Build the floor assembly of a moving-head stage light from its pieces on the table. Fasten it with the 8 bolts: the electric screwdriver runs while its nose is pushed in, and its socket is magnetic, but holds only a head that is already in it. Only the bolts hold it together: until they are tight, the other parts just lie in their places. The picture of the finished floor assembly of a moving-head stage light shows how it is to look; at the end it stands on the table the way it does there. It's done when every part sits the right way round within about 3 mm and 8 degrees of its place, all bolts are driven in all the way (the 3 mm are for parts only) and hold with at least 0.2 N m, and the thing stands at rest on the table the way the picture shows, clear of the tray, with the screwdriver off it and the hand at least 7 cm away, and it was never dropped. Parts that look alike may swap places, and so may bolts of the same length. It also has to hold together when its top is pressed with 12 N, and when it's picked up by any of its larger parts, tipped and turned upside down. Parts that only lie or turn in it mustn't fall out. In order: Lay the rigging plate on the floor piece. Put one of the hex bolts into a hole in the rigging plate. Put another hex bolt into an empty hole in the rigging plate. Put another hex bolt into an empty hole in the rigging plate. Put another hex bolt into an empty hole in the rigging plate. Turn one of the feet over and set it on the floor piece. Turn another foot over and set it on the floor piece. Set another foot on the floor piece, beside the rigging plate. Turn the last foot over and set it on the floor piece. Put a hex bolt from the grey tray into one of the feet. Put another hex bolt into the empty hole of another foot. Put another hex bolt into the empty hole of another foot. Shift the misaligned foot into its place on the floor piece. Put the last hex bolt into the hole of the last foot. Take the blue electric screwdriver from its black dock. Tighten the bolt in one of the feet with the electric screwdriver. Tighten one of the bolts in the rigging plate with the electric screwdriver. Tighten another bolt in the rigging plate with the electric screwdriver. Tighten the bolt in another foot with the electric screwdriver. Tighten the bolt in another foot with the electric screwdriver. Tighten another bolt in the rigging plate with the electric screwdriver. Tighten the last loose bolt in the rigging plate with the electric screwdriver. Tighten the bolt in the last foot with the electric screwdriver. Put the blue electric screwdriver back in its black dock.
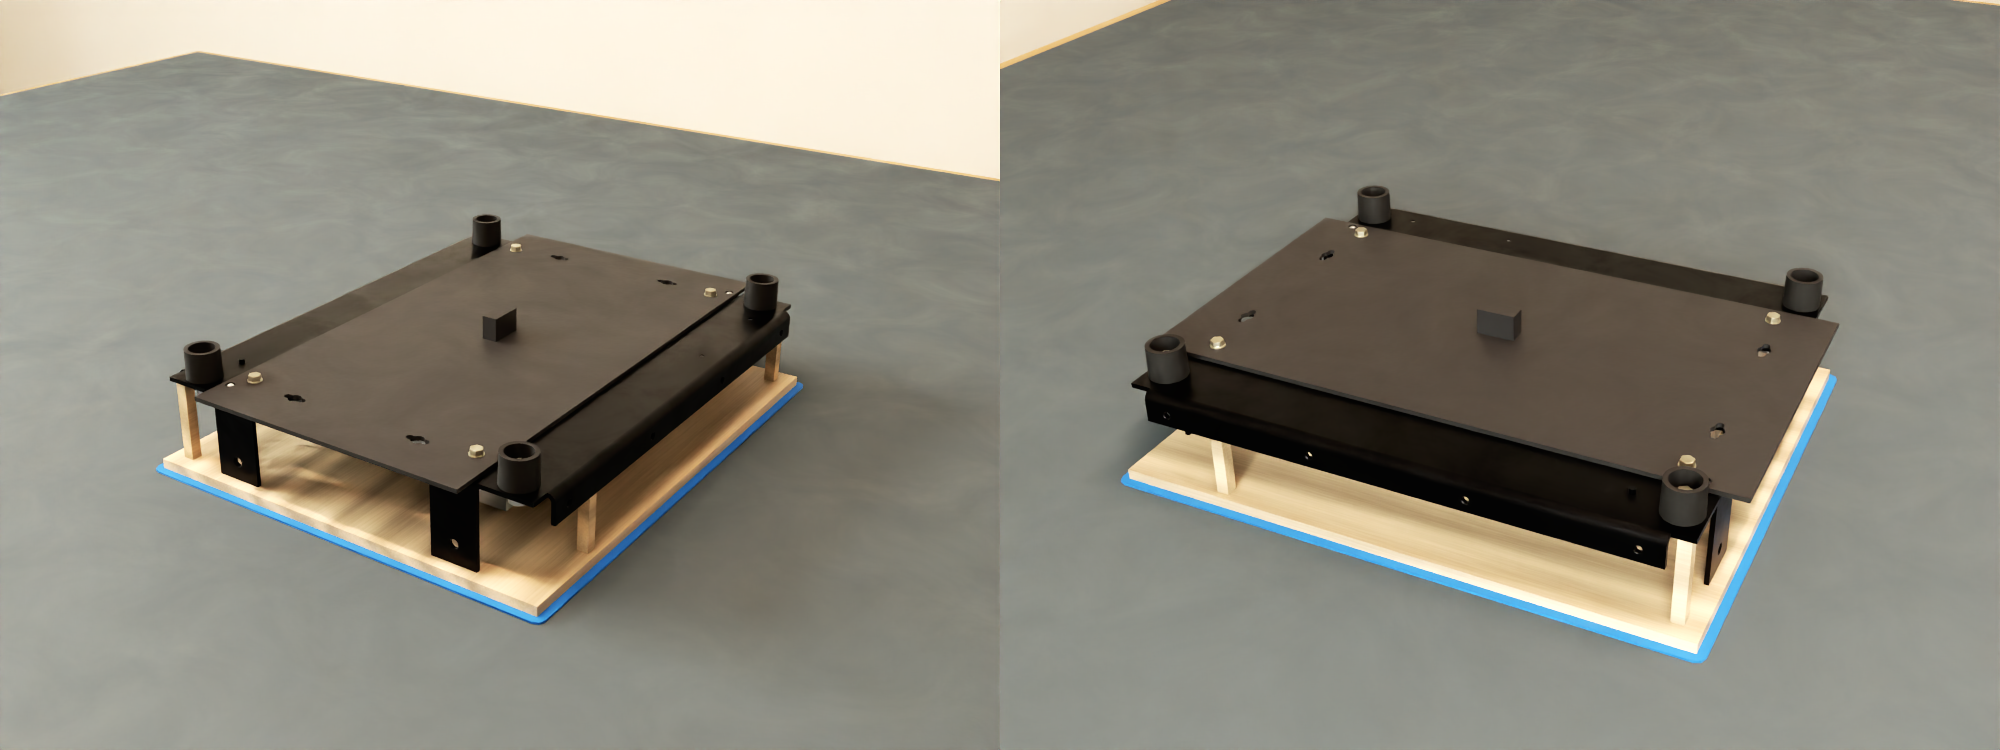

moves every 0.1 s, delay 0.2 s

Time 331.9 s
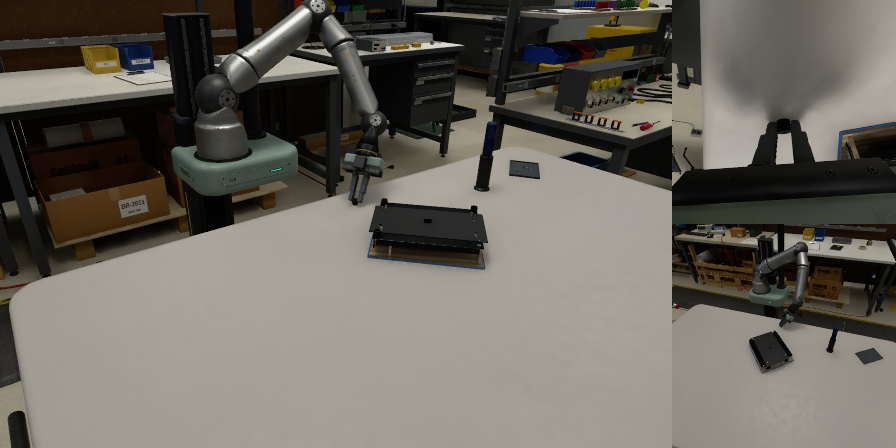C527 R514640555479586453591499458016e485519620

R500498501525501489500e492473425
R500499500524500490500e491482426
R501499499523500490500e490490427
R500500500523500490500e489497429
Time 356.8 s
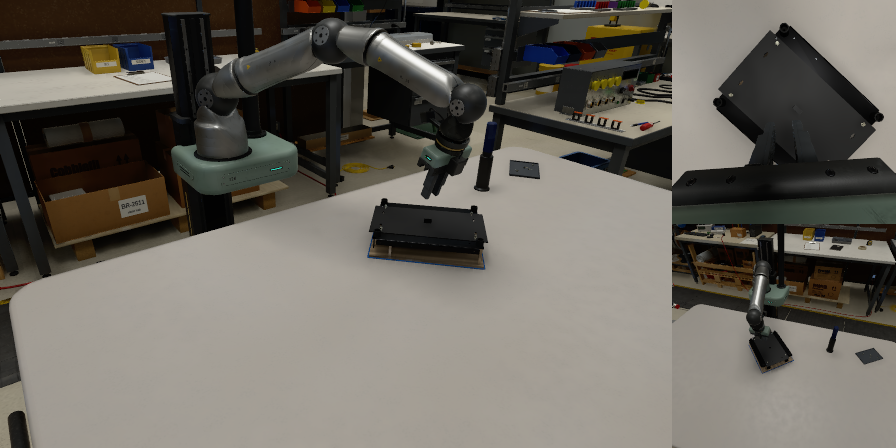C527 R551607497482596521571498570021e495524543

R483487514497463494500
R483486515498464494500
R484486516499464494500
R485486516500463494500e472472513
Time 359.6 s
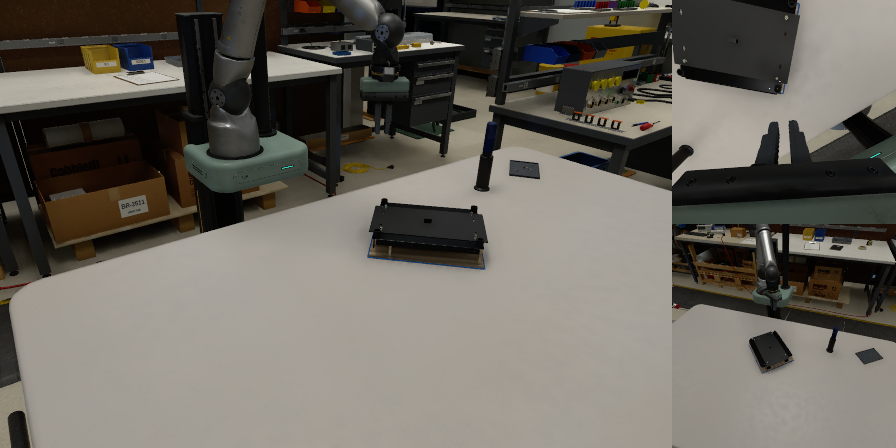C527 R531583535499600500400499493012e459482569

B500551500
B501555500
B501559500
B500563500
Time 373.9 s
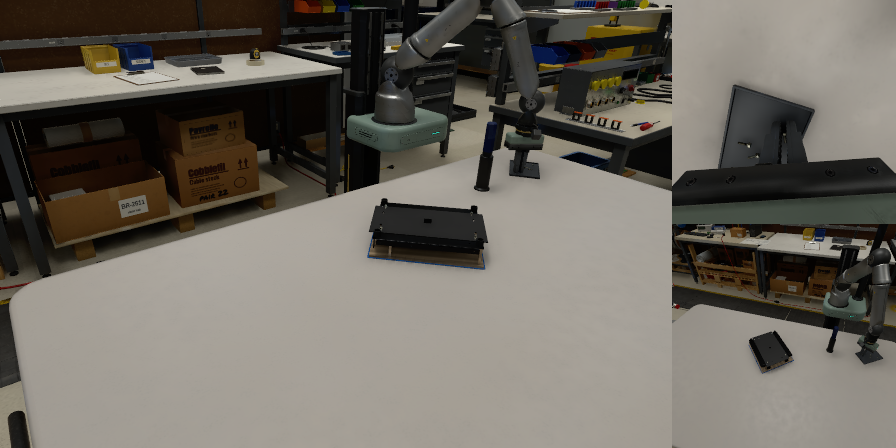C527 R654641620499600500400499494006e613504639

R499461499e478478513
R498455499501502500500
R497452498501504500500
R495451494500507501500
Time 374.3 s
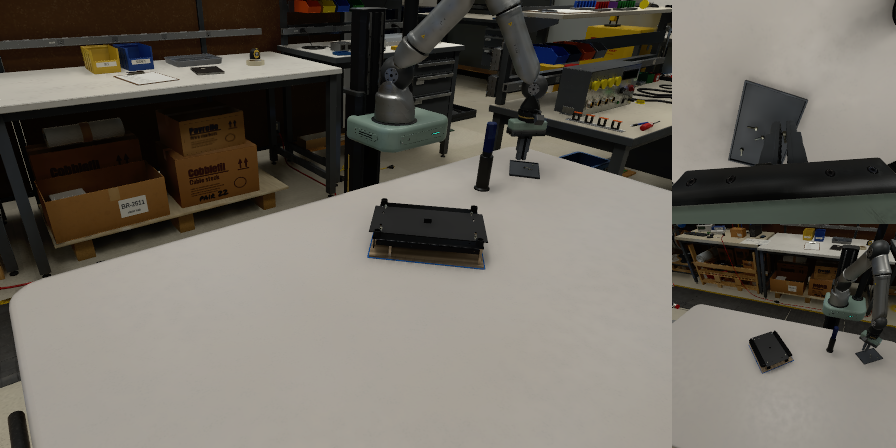C527 R654628620499600500400499495006e607498642

R491451490500511501500
R486453485500518500500
R480459480500525500500
R476465476499531501500
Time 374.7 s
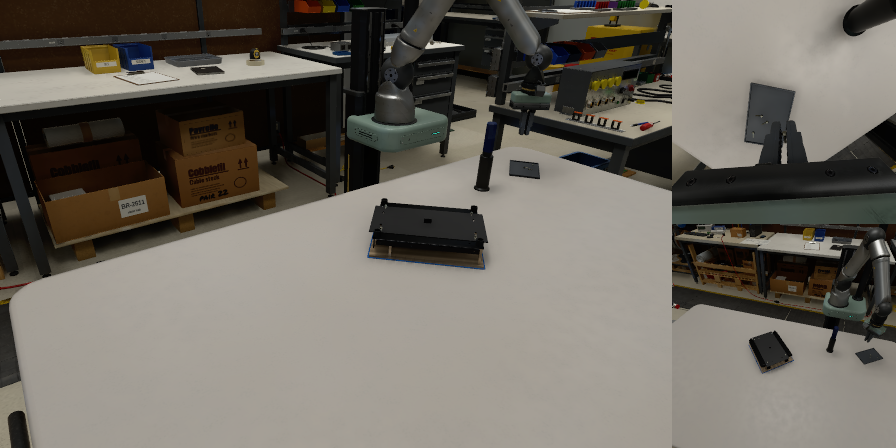C527 R650606616499600500400499509006e594488648

R472472472499535501500
R471478470499536501500
R471482470498537502500
R471484470498538503500
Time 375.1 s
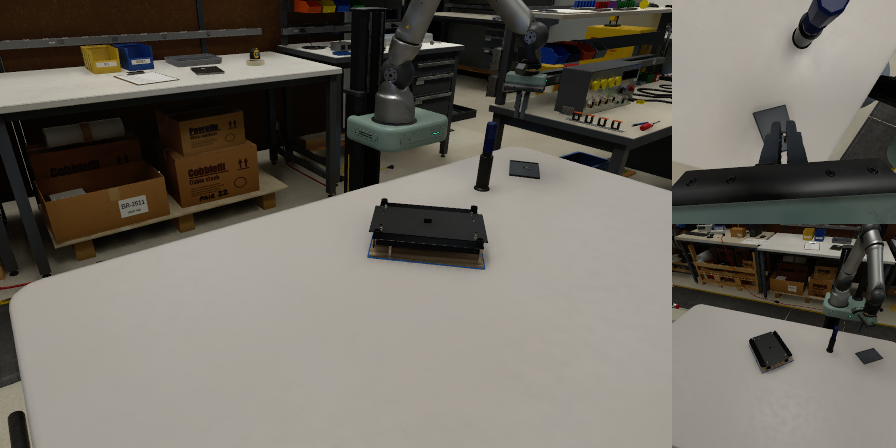C527 R639591605499600499417499555006e582482653

R470487470498537503500
R470490470499537503500
R470492471499537504500
R469493472499537504500e505503494
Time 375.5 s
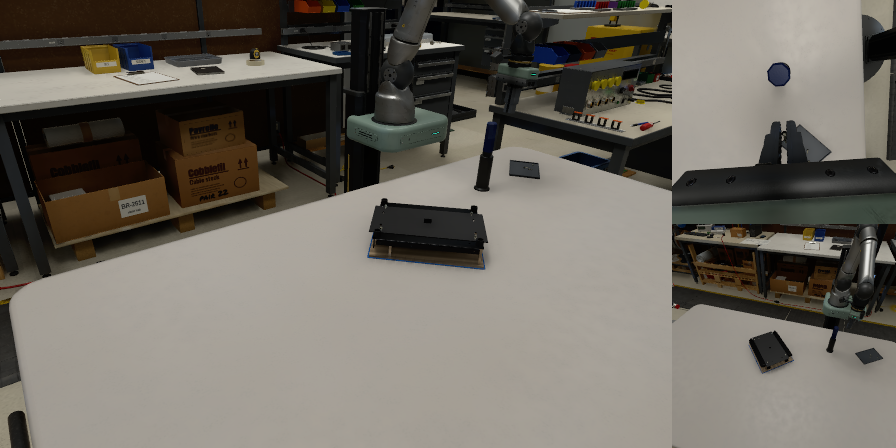C527 R626585592494600499460499592006e578481653

R468494472500537505500
R469494473500537505500
R470496473501537506500
R470496474502537506500
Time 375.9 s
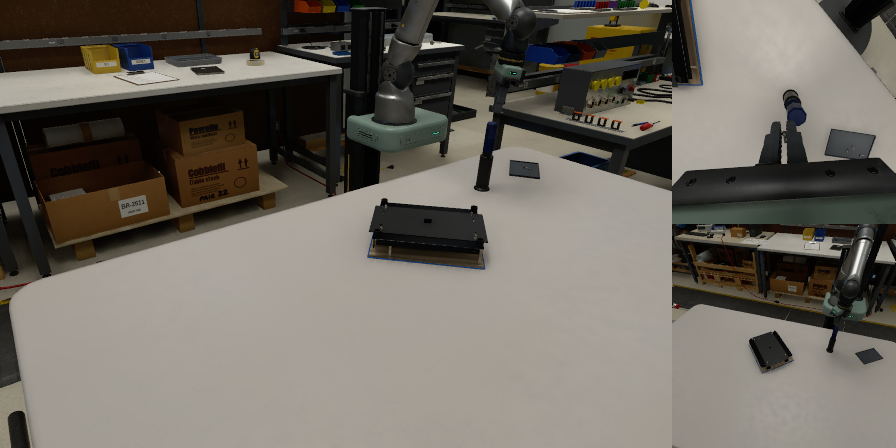C527 R612582580488599503517499599006e579482649

R469496473503537505500
R469496473504537505500
R471496473505537505500
R473497473506537504500
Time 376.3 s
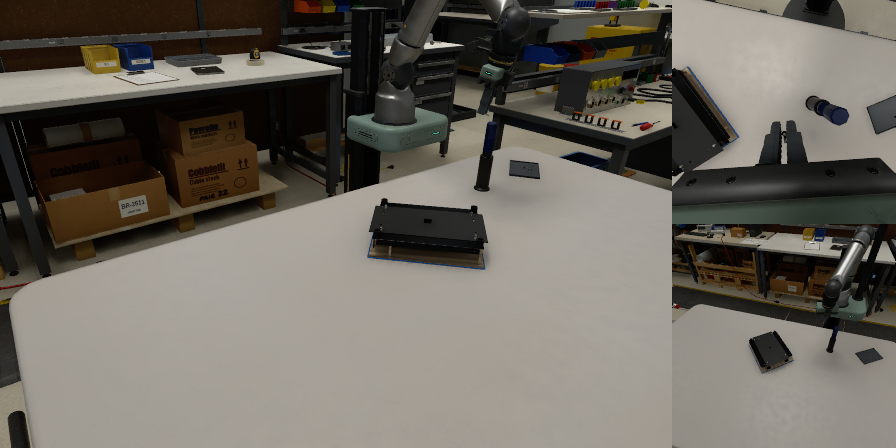C527 R599579568485598515568499573006e583486641

R472497473507536503500
R472498473508536502500e503523462
R473499474508537502500
R474500474508536501500
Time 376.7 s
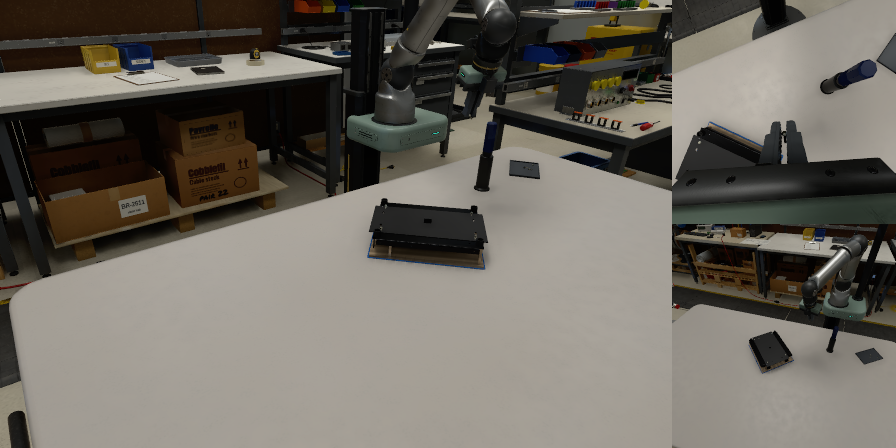C527 R586578556492594532597499525006e586494626

R475499473509536499500
R477499473509536497500
R477501472509536496500
R477502471508536494500
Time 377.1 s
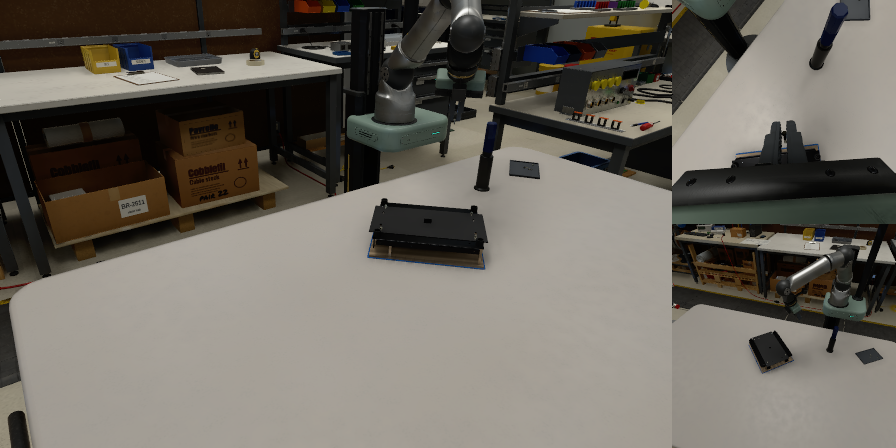C527 R575577544514589543595501469006e583505609

R477503469508536493500
R477503468507536492500
R477504468506537490500e459513486
R477504468504537489500
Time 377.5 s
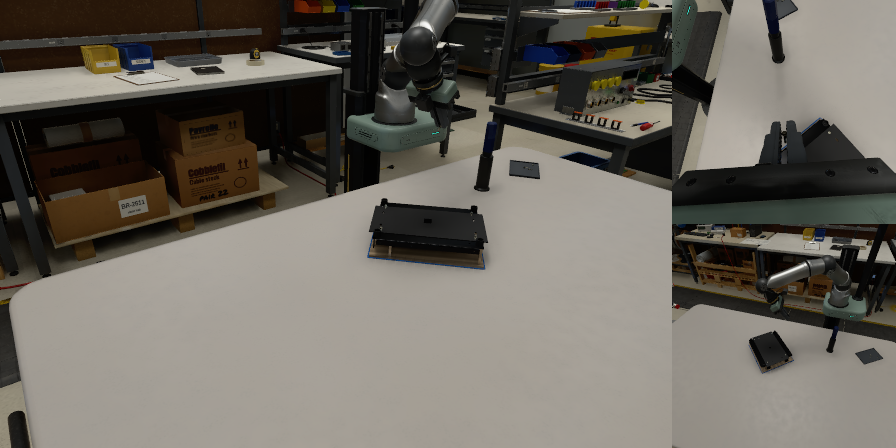C527 R563579529548580536559501419006e565518593

R476504467503536489500
R476505466502536488500
R475507466500536487500
R473510465498536487500
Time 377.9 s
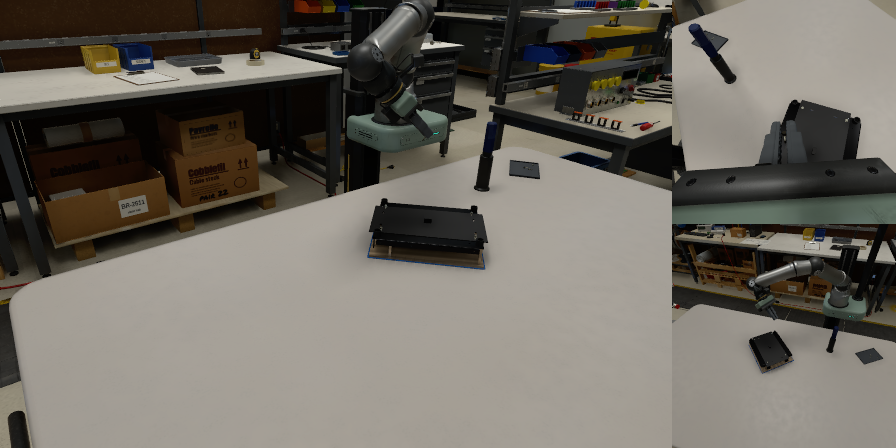C527 R553580516571570511515501401006e553521590

R473515463496536487500
R473521464495535488500e492502500
R475530467494532490500
R479540473494527492500
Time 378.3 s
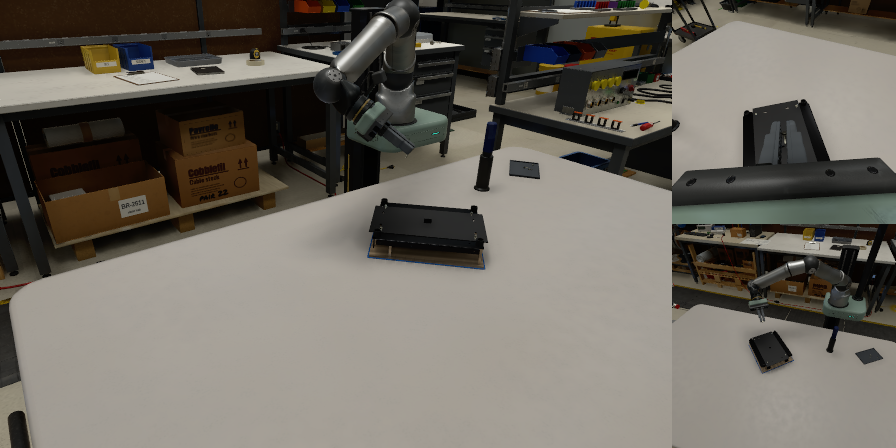C527 R540586501578553468461501408006e543522590

R484546482496519495500
R490548490497512497500
R497549496498506499500e497525488
R499544499499503500500
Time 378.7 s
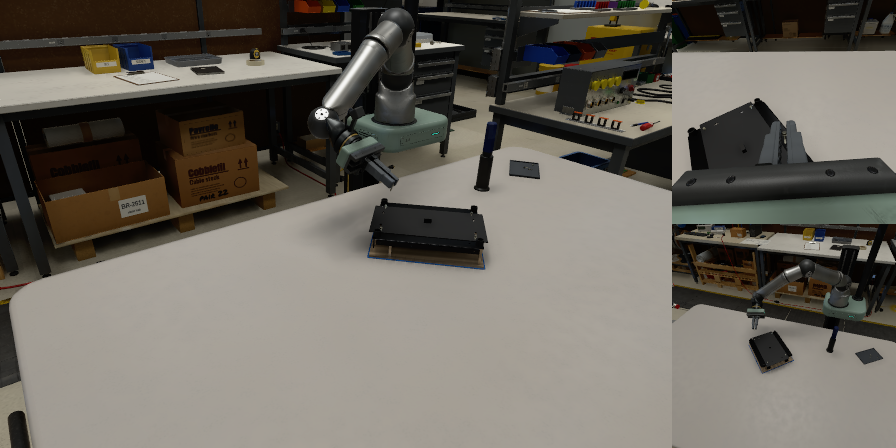C527 R531606491566541437431501428006e538531586

R501533500
R500520500
R501509500
hold
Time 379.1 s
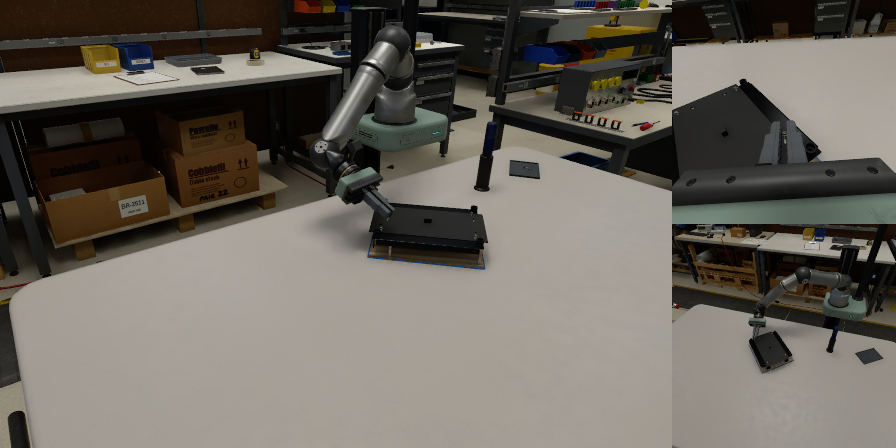C527 R530621491565540435429501430006e537539583

hold
hold
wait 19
R497500498
R491499492
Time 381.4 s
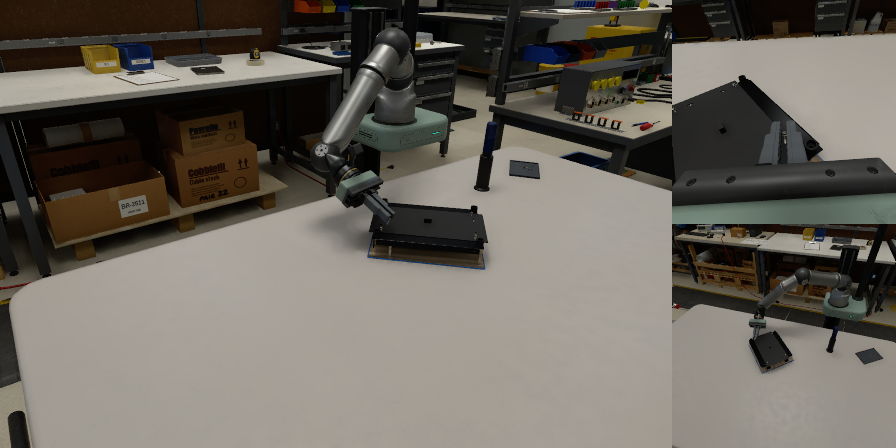C527 R531621491565541435429500429006e537540583

R485500488499500500500
R485501488499500501500
R489503491
R494505495
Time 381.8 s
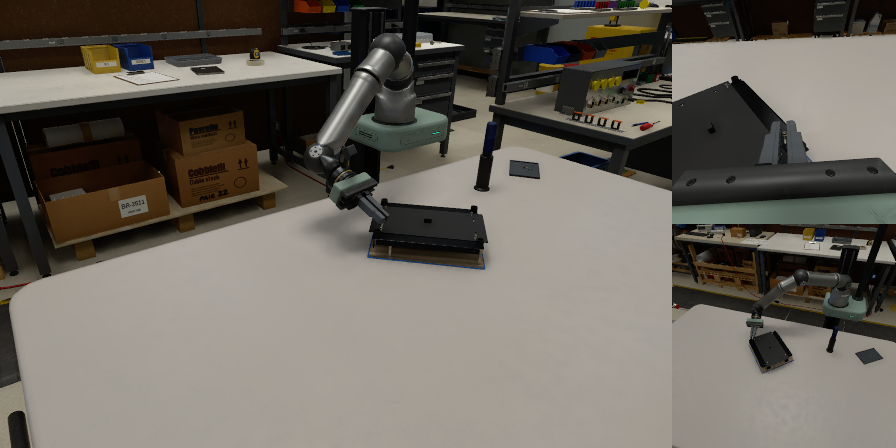C527 R526621486565540435429500429006e533544582

R497507498
R500506500
hold
hold
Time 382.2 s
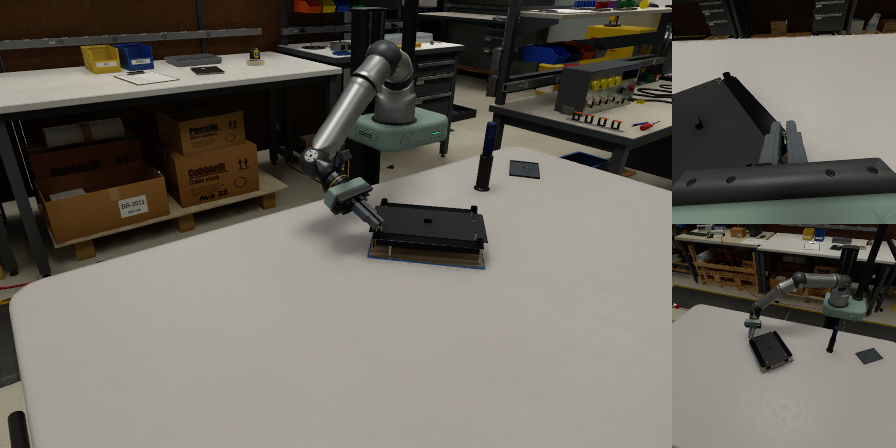C527 R524624485564541435429499429006e532547581

R500501500
hold
R500501500
R501501500
hold
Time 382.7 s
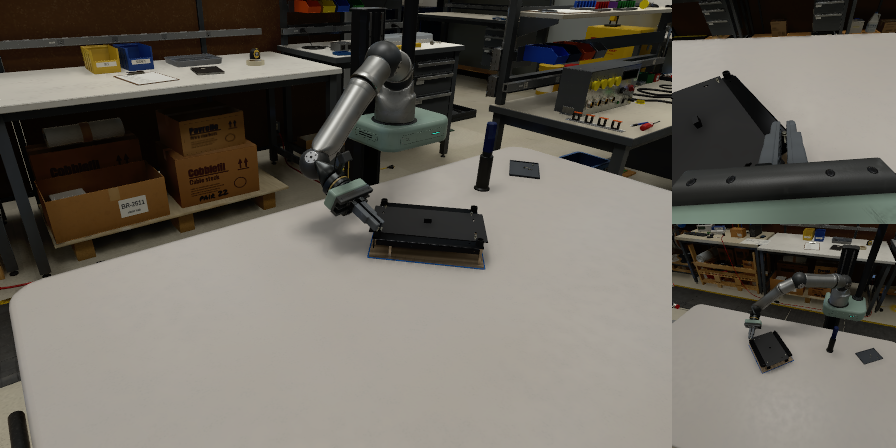C527 R524624485564540435429499429006e532548581

R501501499499500499500
R501501499497500497500e500506499
R500501500495500495500
R500501501493500493500
R499501501492500491500
R498501501493499492500
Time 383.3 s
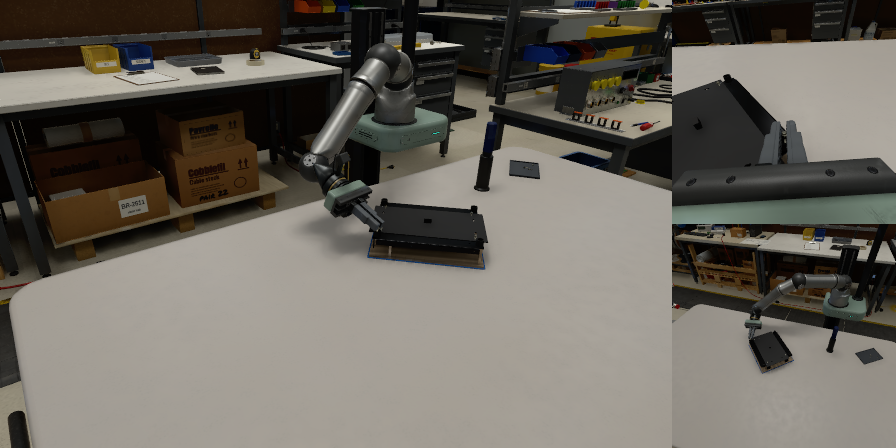C527 R524624485566535433429499430006e531549581

R498501501494499493500
R499501501495500495500
hold
hold
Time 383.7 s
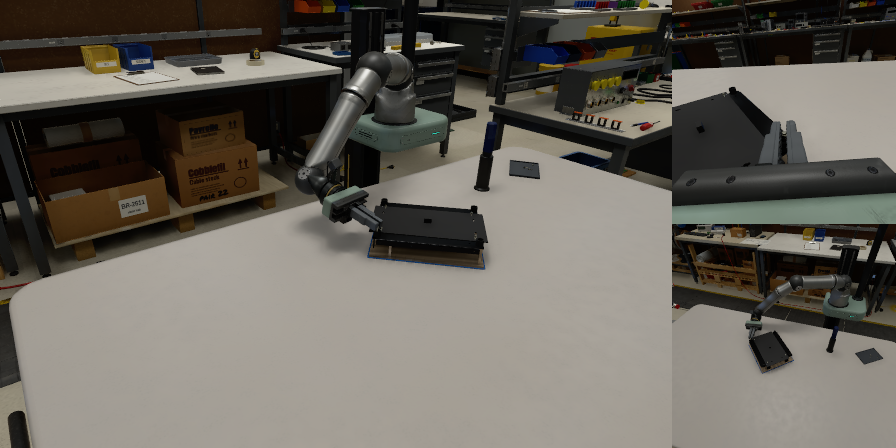C527 R524624486570518431429500429006e525555581

hold
R499502501500500500500
hold
hold
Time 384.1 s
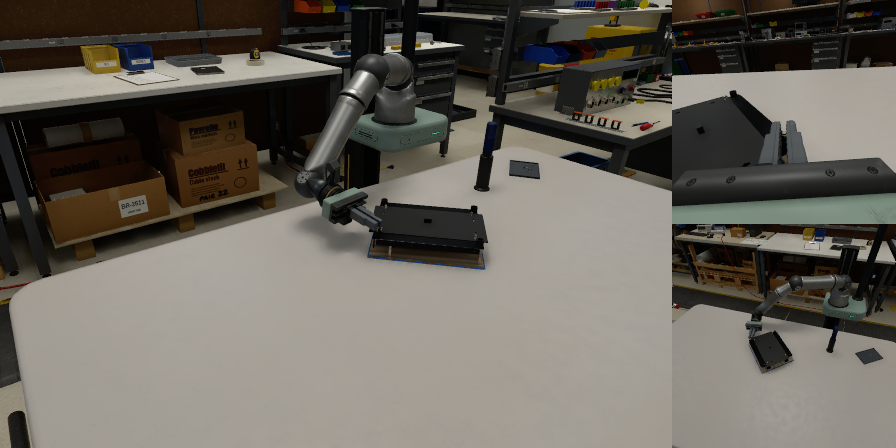C527 R523624486570515430429499430006e524556582

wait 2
R500501500
R500497500
R500492501501500501500
R503490503502500503500
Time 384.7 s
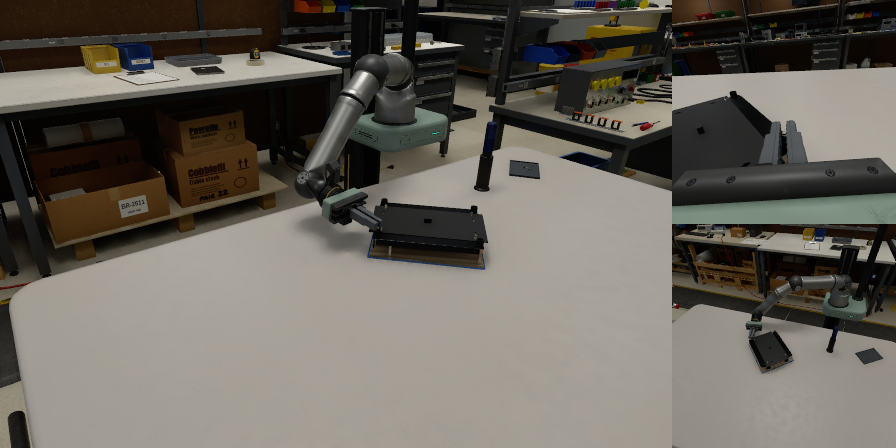C527 R523624486570515430429499430006e524556582

R507493505505500505500
R510496507508500507500
R511499508509500509500
R511500508509500510500
